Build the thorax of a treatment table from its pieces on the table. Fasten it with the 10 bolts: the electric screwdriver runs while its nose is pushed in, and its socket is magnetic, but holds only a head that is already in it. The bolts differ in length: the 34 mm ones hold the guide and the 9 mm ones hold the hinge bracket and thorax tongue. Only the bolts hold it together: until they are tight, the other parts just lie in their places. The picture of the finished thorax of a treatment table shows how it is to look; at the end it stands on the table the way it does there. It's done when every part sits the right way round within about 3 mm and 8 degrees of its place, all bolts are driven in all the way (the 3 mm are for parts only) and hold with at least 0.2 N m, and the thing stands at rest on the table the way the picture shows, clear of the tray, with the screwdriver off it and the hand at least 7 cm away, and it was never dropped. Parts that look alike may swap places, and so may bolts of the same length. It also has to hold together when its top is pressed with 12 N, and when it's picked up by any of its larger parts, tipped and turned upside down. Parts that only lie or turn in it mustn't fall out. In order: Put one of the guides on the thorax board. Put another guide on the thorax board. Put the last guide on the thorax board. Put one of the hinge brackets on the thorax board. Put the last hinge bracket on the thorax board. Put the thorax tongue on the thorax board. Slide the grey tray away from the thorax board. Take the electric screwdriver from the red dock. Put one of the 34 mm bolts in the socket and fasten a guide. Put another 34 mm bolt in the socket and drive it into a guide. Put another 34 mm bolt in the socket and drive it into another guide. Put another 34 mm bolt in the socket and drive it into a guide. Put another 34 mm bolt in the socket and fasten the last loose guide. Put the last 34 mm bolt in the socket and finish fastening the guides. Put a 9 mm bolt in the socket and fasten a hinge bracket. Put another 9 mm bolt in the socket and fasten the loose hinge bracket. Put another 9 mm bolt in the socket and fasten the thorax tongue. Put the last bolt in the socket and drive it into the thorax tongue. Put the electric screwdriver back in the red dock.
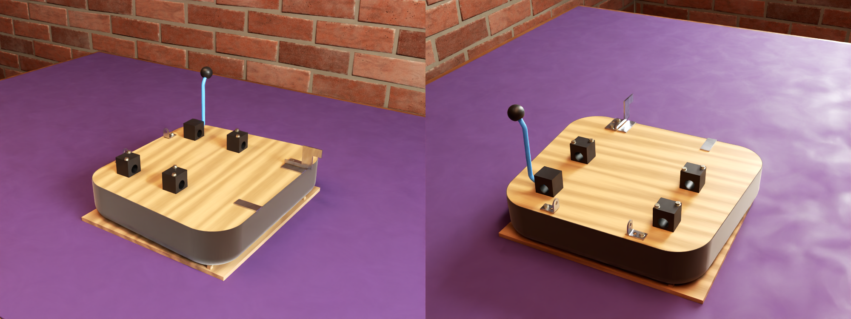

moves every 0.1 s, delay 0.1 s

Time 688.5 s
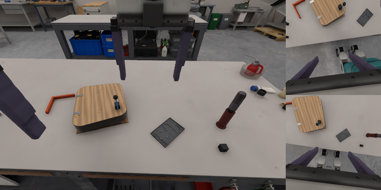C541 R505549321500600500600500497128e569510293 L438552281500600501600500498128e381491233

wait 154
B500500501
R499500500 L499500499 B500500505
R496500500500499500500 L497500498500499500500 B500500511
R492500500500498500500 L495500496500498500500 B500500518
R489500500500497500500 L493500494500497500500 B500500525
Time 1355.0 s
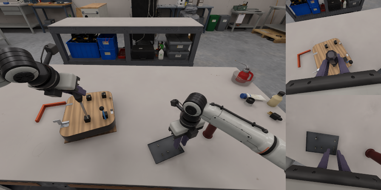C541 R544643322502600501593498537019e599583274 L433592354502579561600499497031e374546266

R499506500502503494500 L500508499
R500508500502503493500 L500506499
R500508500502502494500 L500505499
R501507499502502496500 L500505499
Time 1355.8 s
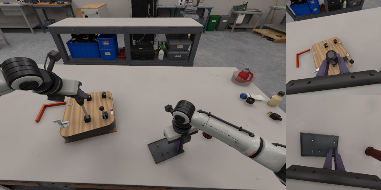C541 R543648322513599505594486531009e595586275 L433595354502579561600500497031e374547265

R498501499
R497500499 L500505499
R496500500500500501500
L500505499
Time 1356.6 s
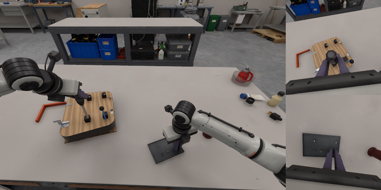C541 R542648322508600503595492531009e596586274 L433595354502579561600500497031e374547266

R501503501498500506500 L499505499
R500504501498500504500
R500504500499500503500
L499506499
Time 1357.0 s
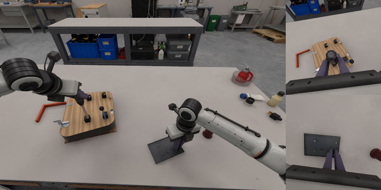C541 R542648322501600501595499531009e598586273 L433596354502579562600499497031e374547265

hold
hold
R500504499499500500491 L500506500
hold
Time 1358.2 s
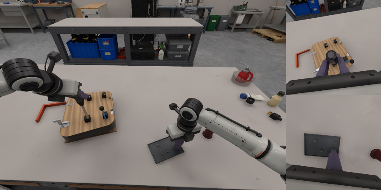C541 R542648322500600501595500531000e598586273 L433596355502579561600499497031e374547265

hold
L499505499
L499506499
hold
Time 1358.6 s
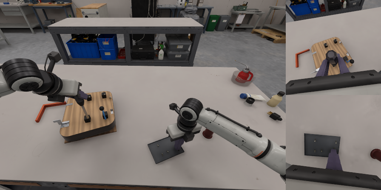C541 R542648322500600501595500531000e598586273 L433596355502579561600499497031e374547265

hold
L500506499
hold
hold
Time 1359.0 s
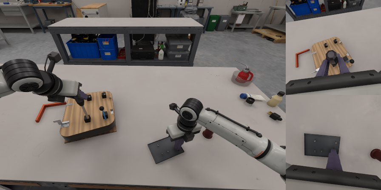C541 R542648322500600501595500531000e598586273 L433596354502579562600499497031e374548265

hold
L500505499
hold
hold
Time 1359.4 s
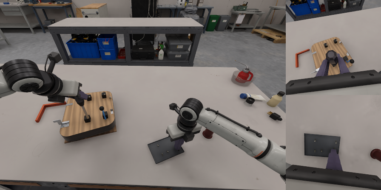C541 R542648322500600501595500531000e598586273 L433596354502579562600499497031e374548265

hold
hold
hold
hold
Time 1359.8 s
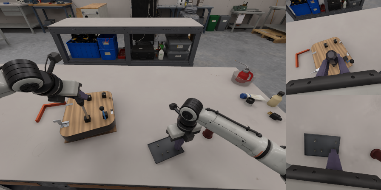C541 R542648322500600501595500531000e598586273 L433596354502579562600499497031e374548265

L500505500
hold
hold
L500505499
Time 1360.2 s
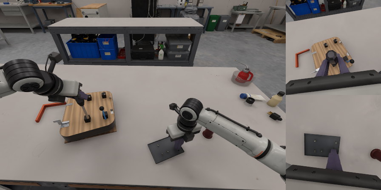C541 R542648322500600501595500531000e598586273 L433597355502579561600499497031e374548265

L500506499
hold
hold
hold
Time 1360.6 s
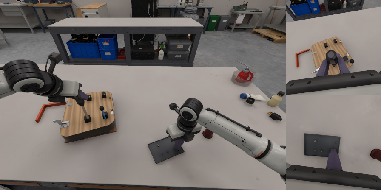C541 R542648322500600501595500531000e598586273 L433597355502579561600499497031e374548265

hold
hold
hold
hold
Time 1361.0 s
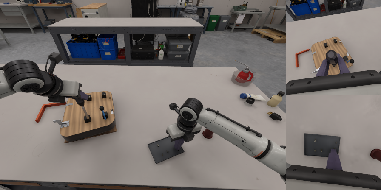C541 R542648322500600501595500531000e598586273 L433597355502579561600499497031e374548265

hold
hold
L500505499
hold
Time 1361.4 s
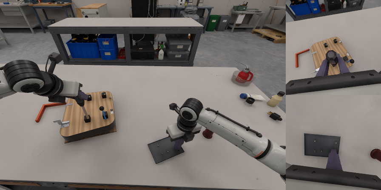C541 R542648322500600501595500531000e598586273 L433597355502579561600499498031e374548265

hold
L500505499
hold
hold
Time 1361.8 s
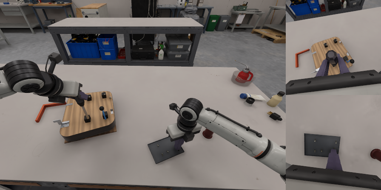C541 R542648322500600501595500531000e598586273 L433597355502579562600499497031e374548265

hold
hold
hold
hold
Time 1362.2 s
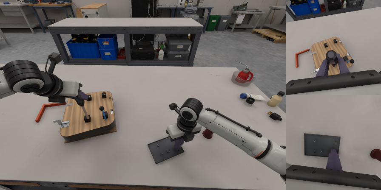C541 R542648322500600501595500531000e598586273 L433597355502579561600499497031e374548265

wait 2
L500503499
L499498499
L500493499499500500500
L500490499
L501487499
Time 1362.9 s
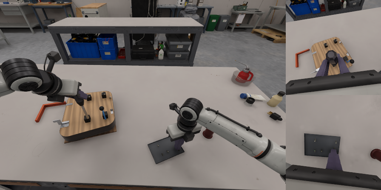C541 R542648322500600501595500531000e598586273 L433594354502579561600499497031e374547265

L501487500
L500488500
L500492500
L500496500
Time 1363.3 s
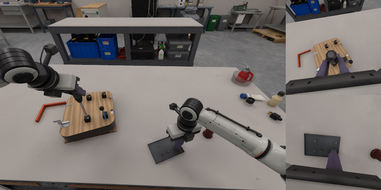C541 R542648322500600501595500531000e598586273 L433590354502579561600499498031e374546266

L500498500
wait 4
R500504499500500500514
R500504499500500500511
hold
hold
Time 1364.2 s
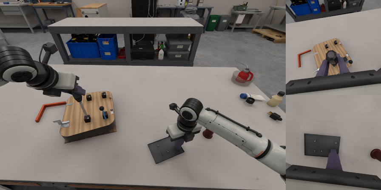C541 R542648322500600501595500531000e598586273 L433590354502579561600499498031e374546266

R501504499
hold
hold
hold
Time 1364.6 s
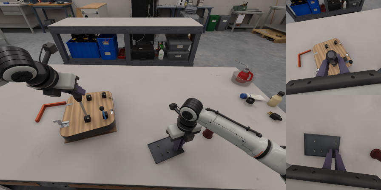C541 R542648322500600501595499531011e598586273 L433590354502579561600499498031e374546266

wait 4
R500503499
R500499500
R500494500500500500512
R500486500
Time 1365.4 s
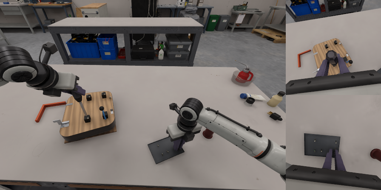C541 R542647322500600500595500531011e598586273 L433590354502579561600499498031e374546265

R500481500500500500529
R500479501
R500481500 L500499500
R501489500
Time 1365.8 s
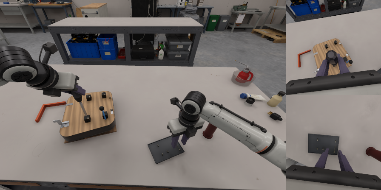C541 R542639322500600501595500532040e599583275 L433590354502579561600499498031e374546265

hold
R500500500
hold
hold
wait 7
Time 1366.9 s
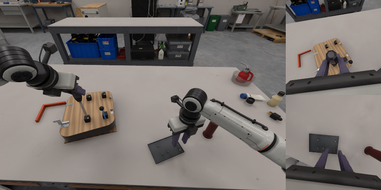C541 R542638322500600500595500531040e599583275 L433590354502579561600499498031e374546265

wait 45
R501500500500499500490
R502500500500497500500
R503501501500496500500
R503506501500497500500
R503511500500498500500
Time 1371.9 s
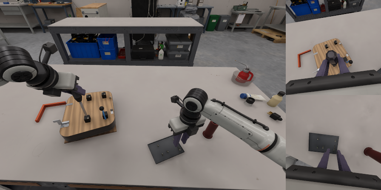C541 R543638323500600500594500535030e599583275 L433590354502579561600499498031e374546265

R502511499
R501508500
R500504500
hold
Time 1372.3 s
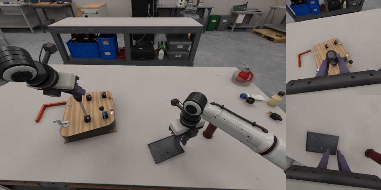C541 R544643323500600500593500537030e599584274 L433590354502579561600499498031e374546265

hold
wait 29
R500501500500500500479
R500501500501500499500
R500503499501501498500
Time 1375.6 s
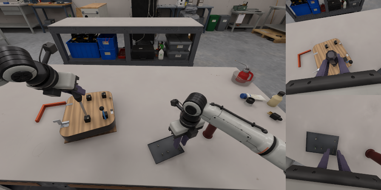C541 R543643323501600501593499537028e599584274 L433590354502579561600499498031e374546265

R500505499501502496500
R500506500502503494500
R499507500503503493500
R499507500503503494500
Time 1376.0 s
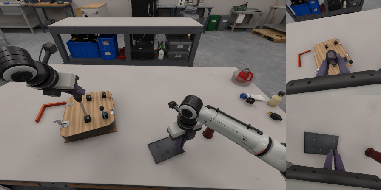C541 R543645322508600503594492533008e596585275 L433590354502579561600499498031e374546265

R500506500501502496500
R500505500501501498500
R500503500
R499503500500500500500
